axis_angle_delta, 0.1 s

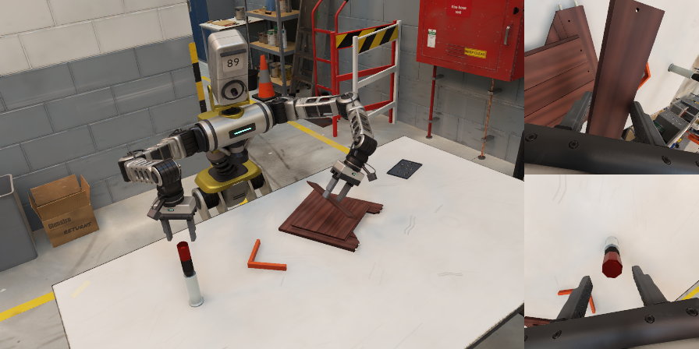R 499 -440 253, 0 0 -100, -67 -75 0, 60. L 519 100 161, -12 -61 -78, -3 -78 62, 57. Base. Camera 1505 -719 982, -76 43 -49, 54 84 -11

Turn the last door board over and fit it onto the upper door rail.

right position: 0.0 0.0 -0.4; rotation: -0.68 -0.68 -0.26 0.2
left position: 1.2 2.8 -1.1; rotation: 0.38 -0.44 -0.81 16.3; gripper: 4.7
base: 0.0 0.0 0.0
